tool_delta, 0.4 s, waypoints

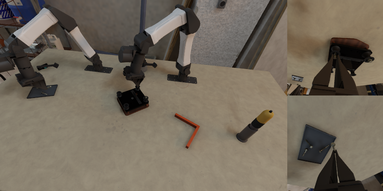R -547 552 577, -2 98 -19, 76 -11 -64, 3. L -26 540 600, -26 96 -12, 46 1 -89, 10. Camera 618, 1 73 69, 100 -1 0

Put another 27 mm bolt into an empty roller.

R535576497484508515497 L500500502500499500515
